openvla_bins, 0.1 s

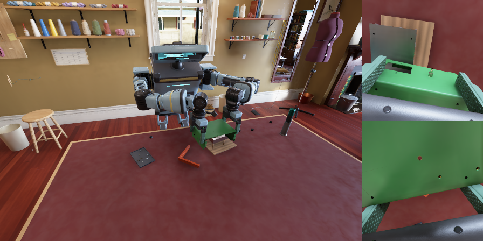R 84 83 901, -5 87 49, 38 47 -79, 110. L 292 38 976, 5 85 53, 38 48 -79, 110. Base. Camera 688, 0 -86 -51

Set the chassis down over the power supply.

138 124 134 129 126 124 255 137 123 137 128 125 126 255 128 128 128
